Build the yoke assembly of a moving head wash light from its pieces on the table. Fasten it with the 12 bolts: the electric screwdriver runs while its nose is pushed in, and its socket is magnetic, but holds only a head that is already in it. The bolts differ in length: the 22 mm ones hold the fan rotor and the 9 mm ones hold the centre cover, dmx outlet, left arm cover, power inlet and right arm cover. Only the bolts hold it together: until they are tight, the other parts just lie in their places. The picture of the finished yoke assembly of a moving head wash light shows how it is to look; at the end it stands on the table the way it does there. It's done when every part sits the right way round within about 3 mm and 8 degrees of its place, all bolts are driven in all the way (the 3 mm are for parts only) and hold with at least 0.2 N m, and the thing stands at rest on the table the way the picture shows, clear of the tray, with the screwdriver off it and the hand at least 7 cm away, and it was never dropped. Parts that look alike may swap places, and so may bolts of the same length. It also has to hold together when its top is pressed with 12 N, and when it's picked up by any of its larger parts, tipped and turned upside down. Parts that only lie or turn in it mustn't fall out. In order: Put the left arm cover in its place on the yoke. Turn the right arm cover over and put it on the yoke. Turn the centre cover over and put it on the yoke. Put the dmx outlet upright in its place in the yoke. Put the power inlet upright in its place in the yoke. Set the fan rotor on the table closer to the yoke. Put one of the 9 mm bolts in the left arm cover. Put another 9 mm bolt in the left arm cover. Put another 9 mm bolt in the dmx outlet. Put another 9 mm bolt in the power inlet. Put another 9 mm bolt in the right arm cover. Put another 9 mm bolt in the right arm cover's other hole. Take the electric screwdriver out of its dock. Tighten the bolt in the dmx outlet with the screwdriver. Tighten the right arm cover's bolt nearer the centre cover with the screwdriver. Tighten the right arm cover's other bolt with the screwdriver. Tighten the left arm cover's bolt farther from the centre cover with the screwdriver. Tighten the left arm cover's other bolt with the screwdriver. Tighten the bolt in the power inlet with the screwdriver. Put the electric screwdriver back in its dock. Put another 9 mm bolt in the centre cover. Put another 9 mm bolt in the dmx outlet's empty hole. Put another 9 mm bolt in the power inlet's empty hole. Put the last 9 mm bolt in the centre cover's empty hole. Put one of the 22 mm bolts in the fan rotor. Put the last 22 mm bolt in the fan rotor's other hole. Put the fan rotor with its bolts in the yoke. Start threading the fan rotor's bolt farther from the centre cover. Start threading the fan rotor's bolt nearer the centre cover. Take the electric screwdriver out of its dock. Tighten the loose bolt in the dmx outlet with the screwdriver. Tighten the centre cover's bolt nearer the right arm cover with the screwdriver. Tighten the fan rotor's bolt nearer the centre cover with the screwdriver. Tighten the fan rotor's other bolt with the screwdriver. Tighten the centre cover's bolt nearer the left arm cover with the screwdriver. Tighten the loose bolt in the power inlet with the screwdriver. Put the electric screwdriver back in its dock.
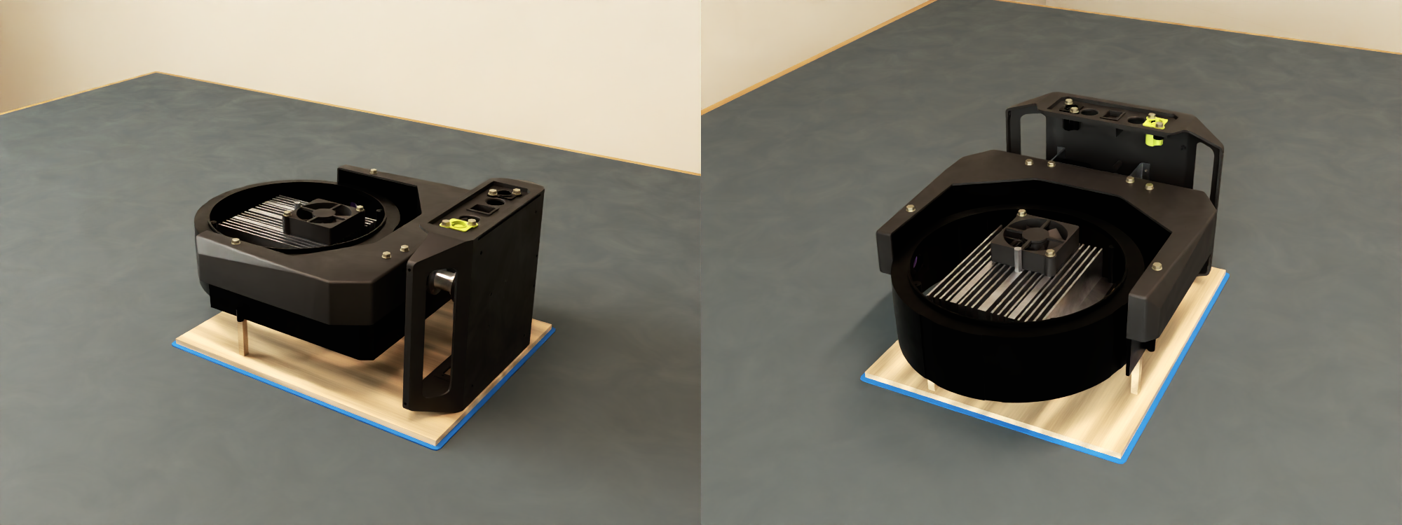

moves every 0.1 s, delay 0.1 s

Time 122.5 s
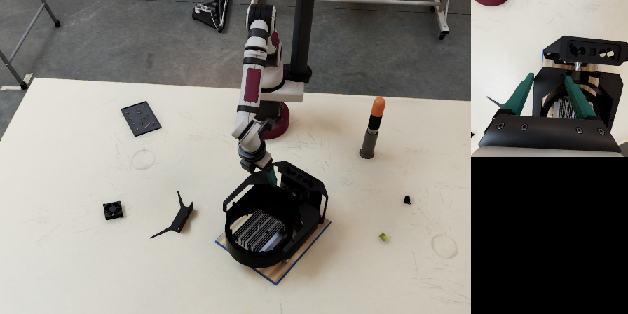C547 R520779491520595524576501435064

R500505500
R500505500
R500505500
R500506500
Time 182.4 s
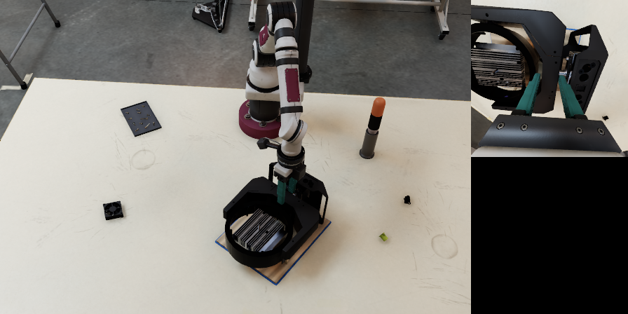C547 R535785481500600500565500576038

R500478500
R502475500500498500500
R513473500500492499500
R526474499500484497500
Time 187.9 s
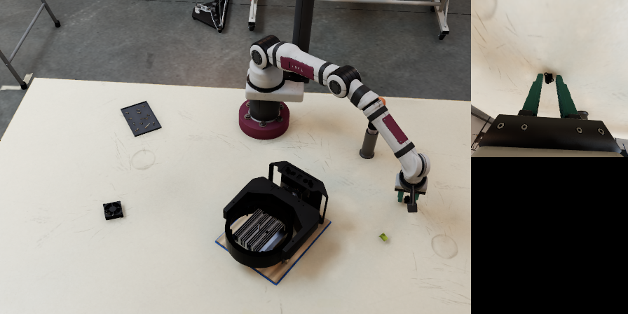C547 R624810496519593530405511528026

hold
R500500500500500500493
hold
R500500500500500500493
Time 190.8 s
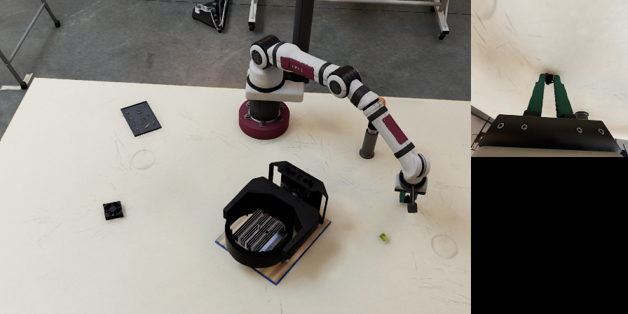C547 R624810496520593530405511528017

R499486507507513501500
R499491510511519501500
R499495511513523501500
R498497511514525501500
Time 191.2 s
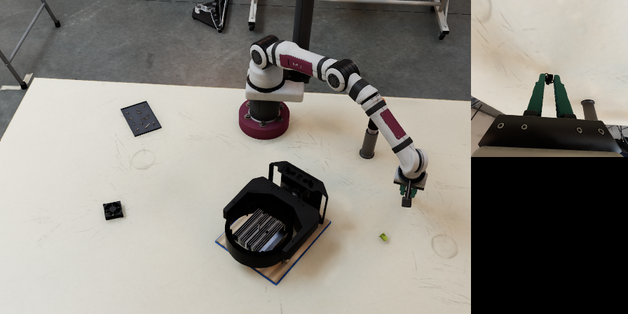C547 R624805499524591534411507545017

R498497510515525502500
R500497509515525502500
R500497509515525502500
R500497508516524503500
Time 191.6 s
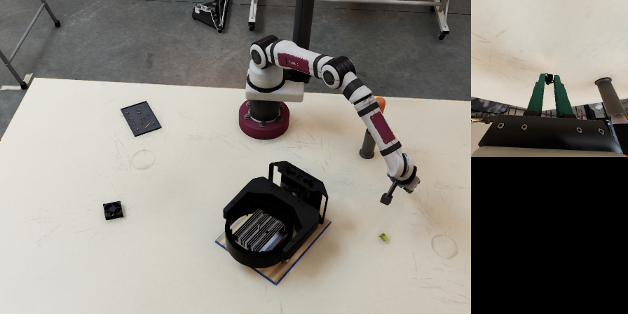C547 R624803503536584541434492574017

R500497508516524503500
R500497507516524503500
R501497506516524503500
R501497506517523504500
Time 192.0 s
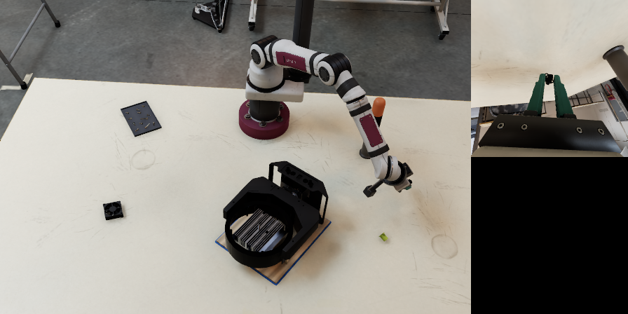C547 R624802507549576544465471589017

R501497505517523504500
R501497504517523504500
R501498504518523504500
R501497504518522504500
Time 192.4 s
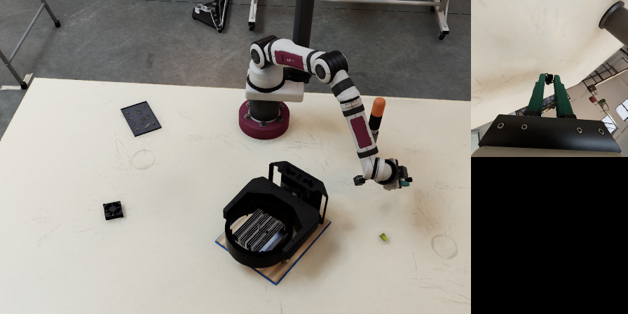C547 R625801509558569543494451587017

R501497503518522504500
R500497502518522504500
R500498502519522504500
R500498503519521504500
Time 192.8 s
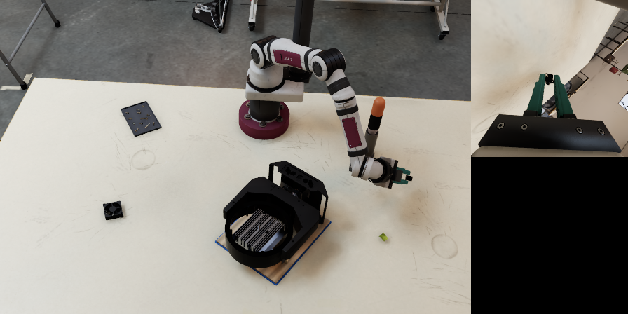C547 R625799510569561538528428564017

R500498503519520503500
R499498502520521503500
R499499501520521504500
R499499501520520504500
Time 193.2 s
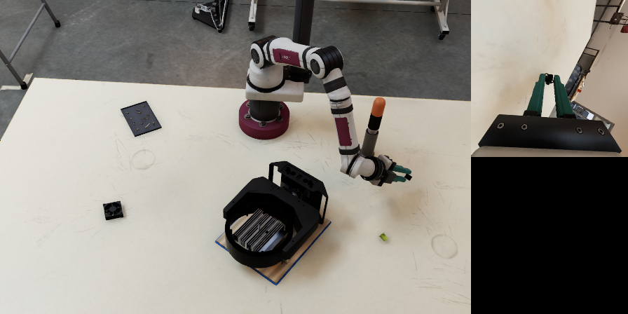C547 R625798511577555532548417529017

R498499502520520503500
R498500502520520503500
R498500501521520503500
R498500501521520503500
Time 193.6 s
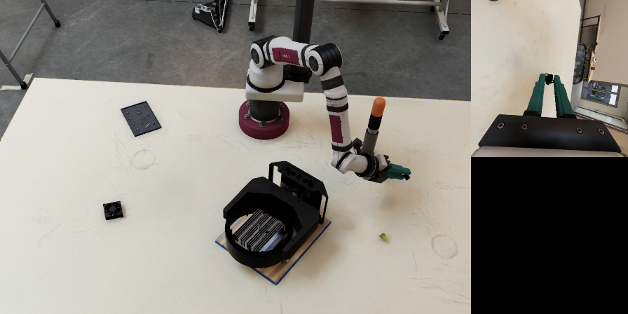C547 R625798511582552523555417488017

R497500501521520502500
R496501502521520502500
R496501502521520502500
R496501502520520502500
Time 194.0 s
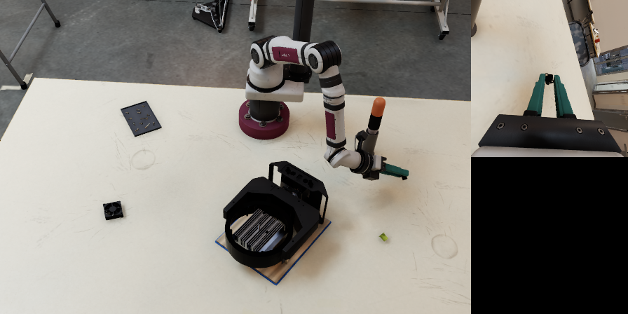C547 R623799511586549514549430448017

R496501502521520502500
R495502502521520501500
R495503502521520500500
R494503502520520500500
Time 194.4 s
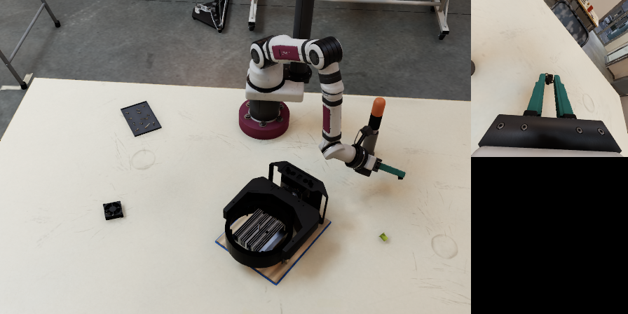C547 R621799512587549503530452417017

R494503503520520500500
R493503503520520500500
R492504503520521499500
R493506503519520498500
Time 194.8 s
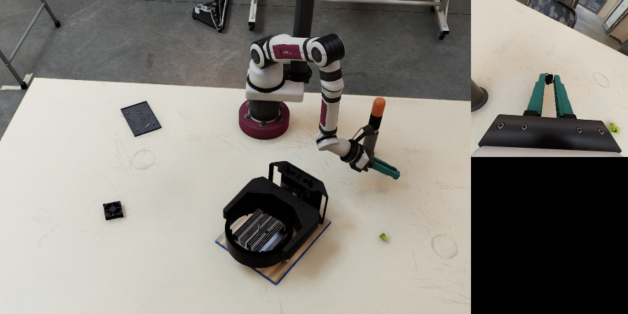C547 R618801513586550492502480402017

R493508502516517498500
R495512502510511499500
R498515501504505500500
R500514501
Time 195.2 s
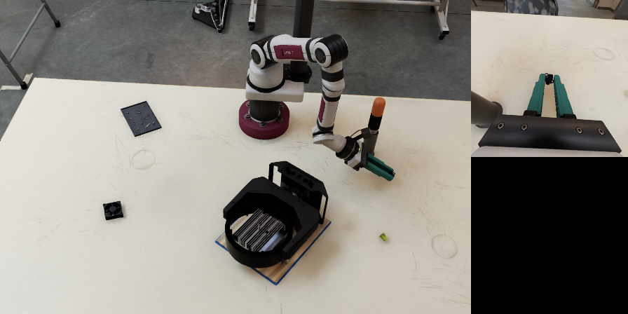C547 R615805514584551482478503403017

R500510500
R500506500500500500500
hold
hold
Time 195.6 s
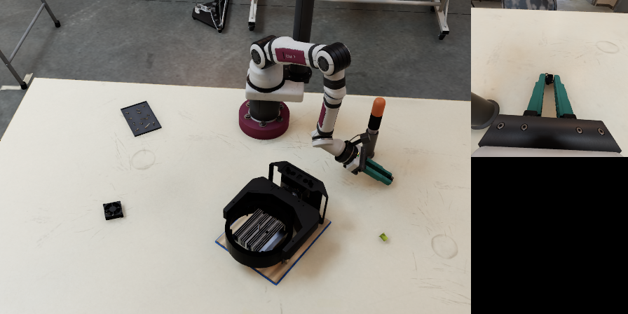C547 R615809514584551482477504403017

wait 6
R500500500500500500515
hold
R500500500500500500506
hold
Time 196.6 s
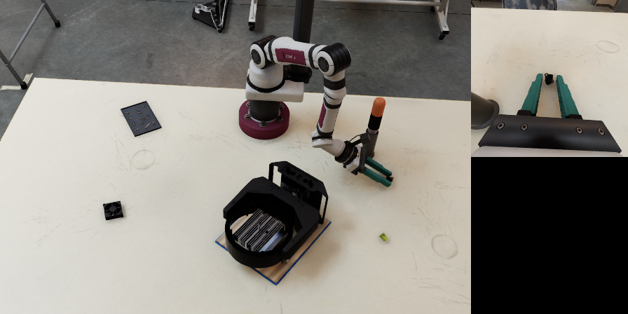C547 R615809514584551482477504403032

hold
hold
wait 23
R495497501
R489493503
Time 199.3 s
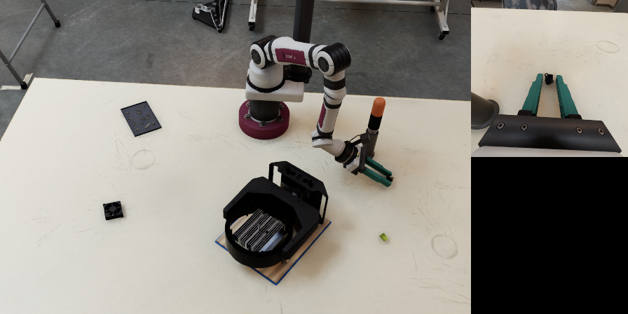C547 R615809514584551482477504403027

R485490505501500500500
R484489507504499500500
R490491512513498500500
R499493519523496500500
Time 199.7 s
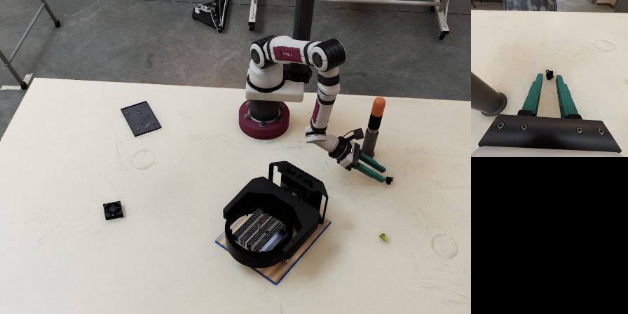C547 R609806516584552483477506403027

R505495522530494501500
R507497521533493502500
R508497520533493504500
R508497519533493505500
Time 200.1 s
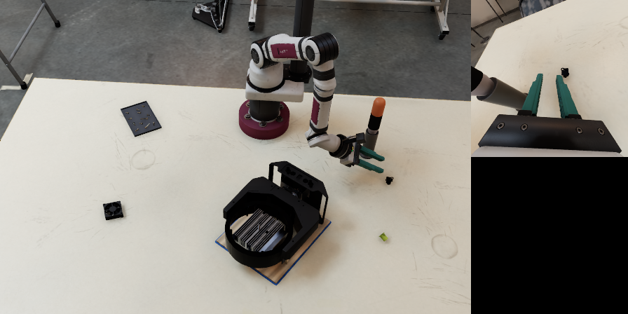C547 R610804524583554510483543411027

R509497519533493506500
R510497519533493506500
R510496519532494506500
R509495520532494506500
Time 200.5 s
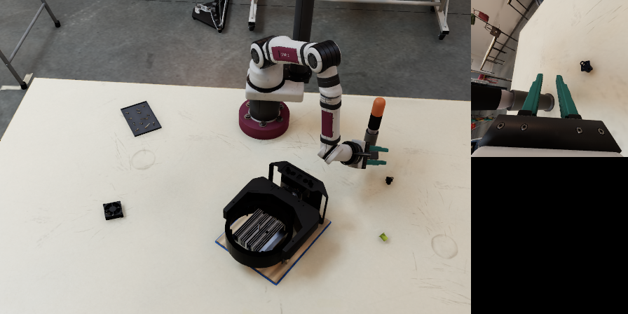C547 R614803532576548544485578439027

R509495519531494507500
R509495517530494507500
R507498513524496506500
R505501508516498504500
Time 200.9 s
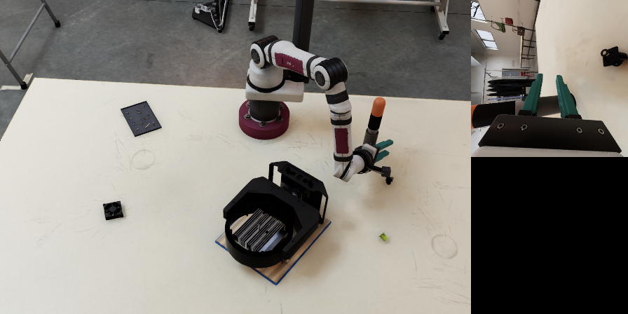C547 R618802539567533566480594473027

R503502504508499501500
R501501501503500500500
hold
hold
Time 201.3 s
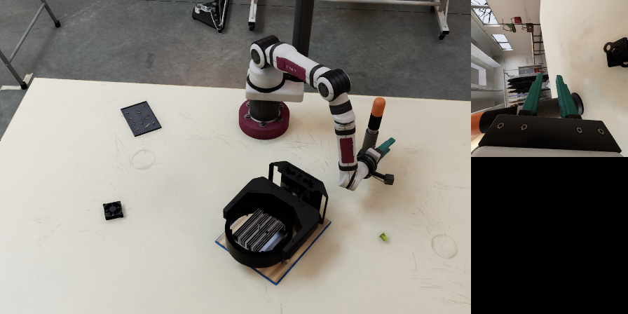C547 R619802542563522574476597493027

hold
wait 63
R500499499497498499500
R500497496491494498500
R499497494484488496500
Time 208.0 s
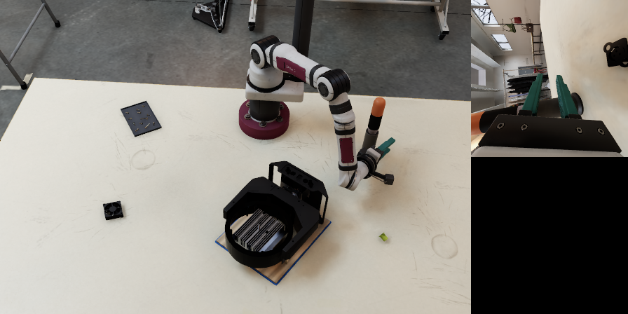C547 R619802542563523574476597491027

R498500492478482494506
R497502491474478494500
R497503491473477495500
R497504490473477495497
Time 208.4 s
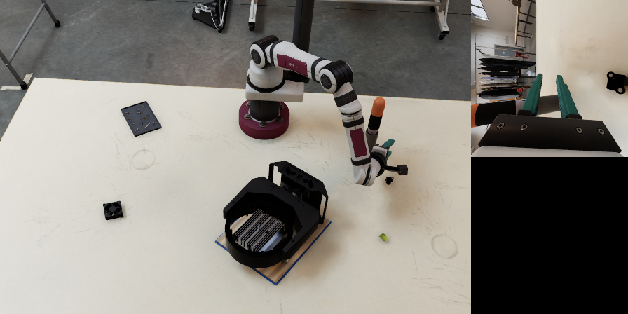C547 R619801538547541578490590458033

R497503489474476495500
R497502489474476496500
R497502488474475496500
R496501487475474497500
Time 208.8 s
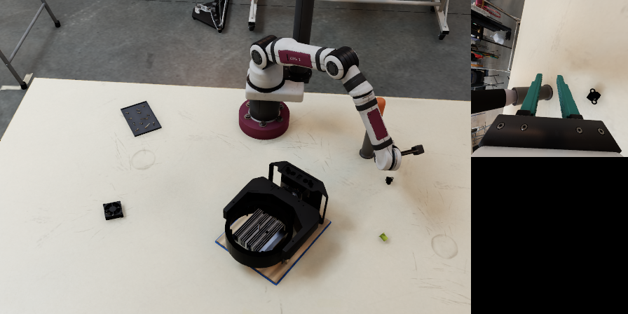C547 R618802533525568569517567428030

R496500486476474497500
R497499485476473497500
R497498484476473497500
R497498482476473497500
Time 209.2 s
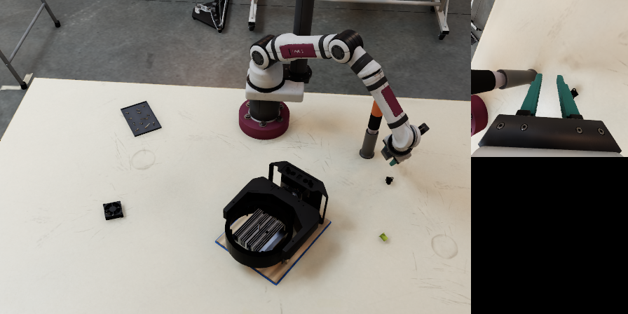C547 R617801528506588547550538422030

R497498479476472498500
R499500477477472498500
R501503475479473497500
R501508480484480498500
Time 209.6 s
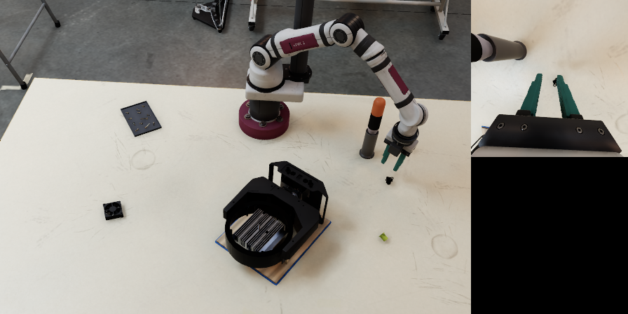C547 R617800520498599514580510441030

R501513489492491499500
R500512497
R500506500
hold
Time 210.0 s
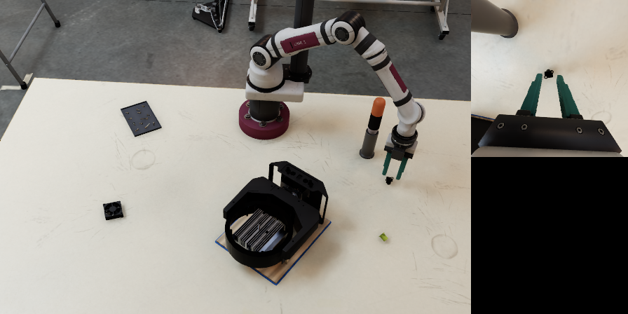C547 R618804515499600500590501456030

hold
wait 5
R500501500
R500504500
R499507500
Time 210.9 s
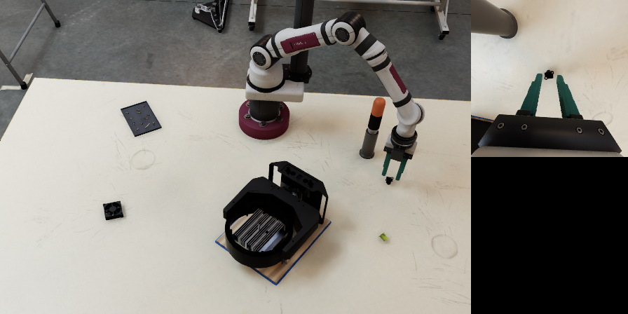C547 R618805515499600500590501456030

R499509500
R500508500
R500506500
R500504500
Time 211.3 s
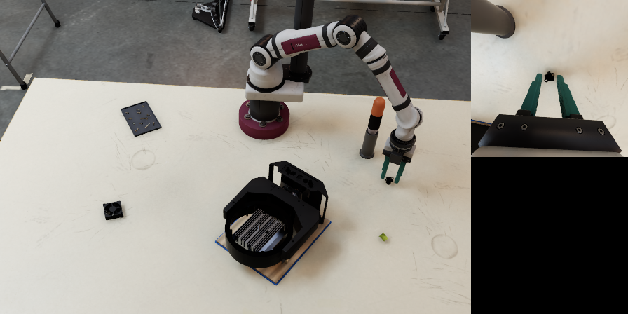C547 R618809515499600500590501456030

hold
hold
R500500500500500500493
hold
hold
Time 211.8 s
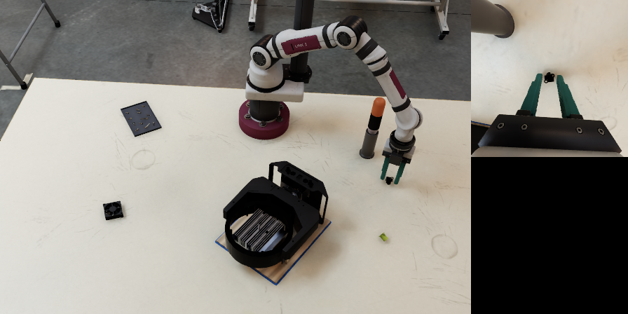C547 R618809515499600500590501456030

R500500500500500500493
R500500500500500500493
hold
R500500500500500500493
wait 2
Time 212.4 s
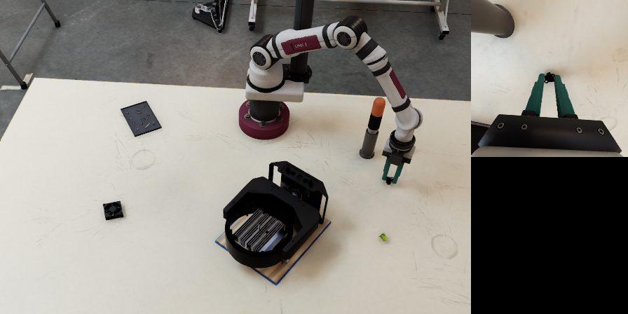C547 R618809515499600500590501456020

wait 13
R500498500
R500491500
R497484499500499500500
R487480493503496501500
R476478488505492503500
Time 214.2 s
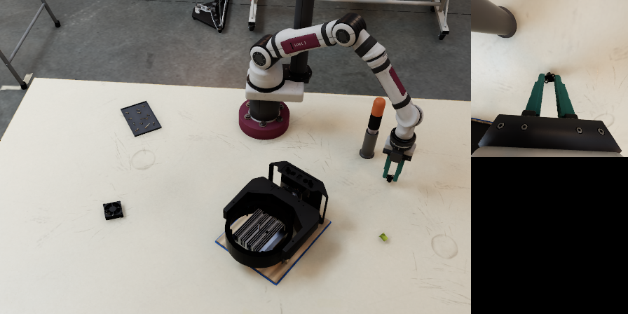C547 R617806515499600500590500456020

R466474486506487503500
R458471488506483504500
R455468491506480504500
R455467494504480503500
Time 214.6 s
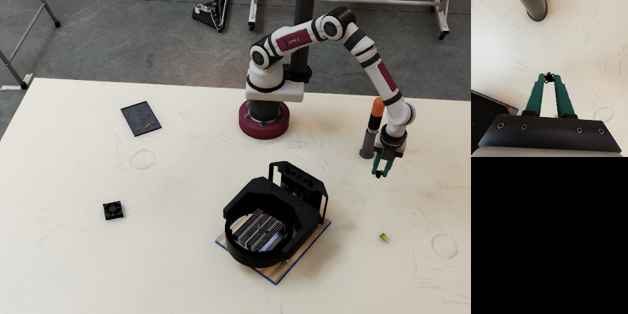C547 R604795509496600507596506473020

R455467495503480503500
R454467495502479503500
R453469496502479503500
R451471495501479502500
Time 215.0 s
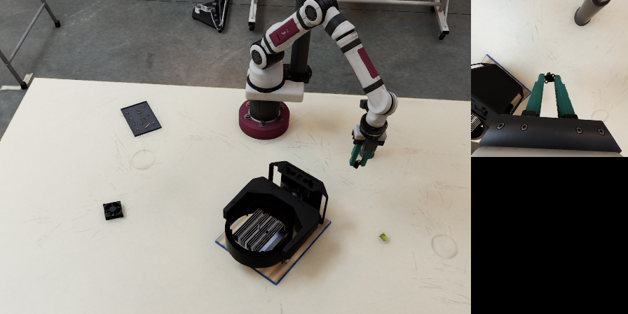C547 R588782507492599509600508499020

R449474494501479503500
R448478493500479503500
R448481491499479503500
R448486488499479503500
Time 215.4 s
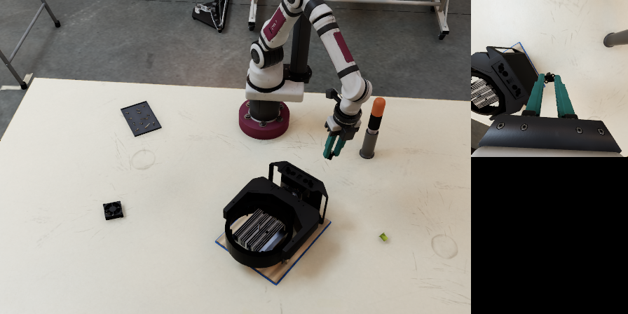C547 R565770505488599506594509532020

R449493485499481504500
R454500484499484504500
R465507487499488503500
R478513491499493502500
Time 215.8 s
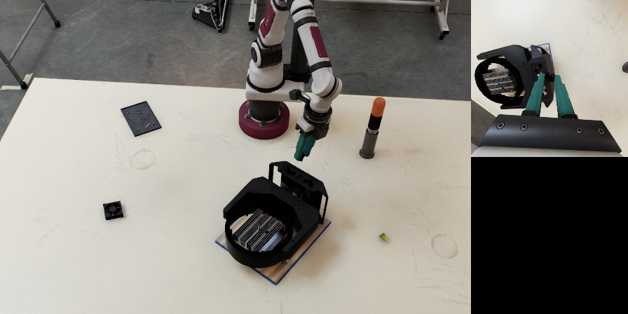C547 R546766500485599502583512554020

R490514495
R497512498500499501500
R499507500500499500500
hold
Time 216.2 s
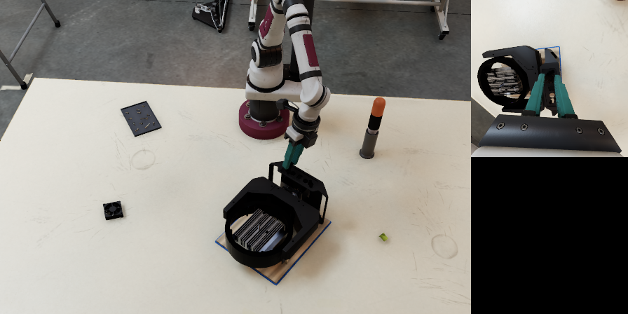C547 R538771497483599500578514561020

hold
R500500499
hold
hold
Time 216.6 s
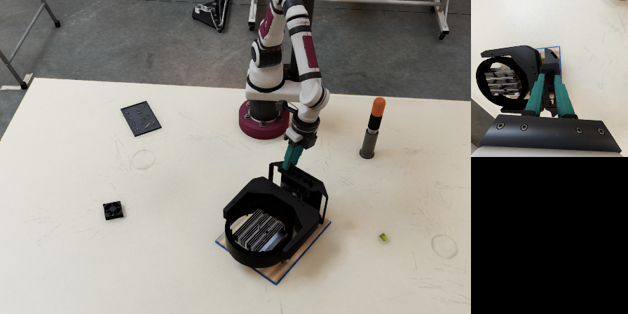C547 R538772497483599500577513562020

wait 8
R500501500
R500502501
R500503501
R500503501
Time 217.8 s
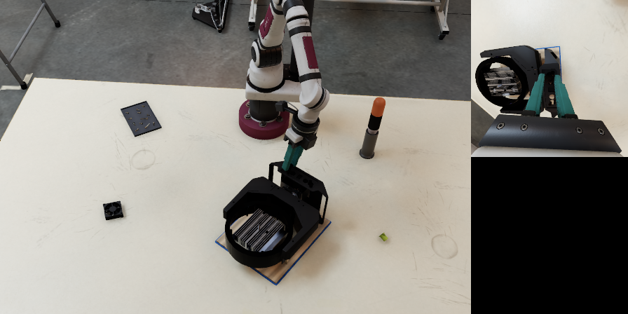C547 R538773497483599500577513562020

R500502500
hold
R501501500
hold
R500501499
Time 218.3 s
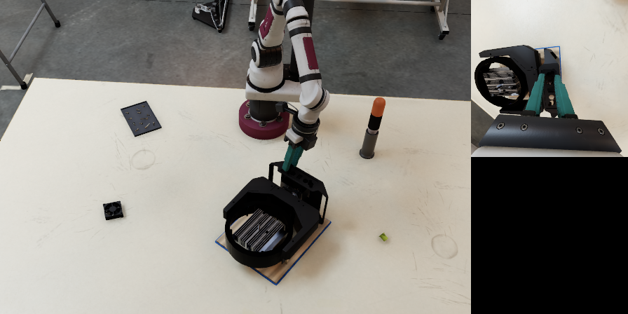C547 R538773497483599500577514562020

R500501499
R500501499500500499500
R500500499499500497500
R500500499499500495500
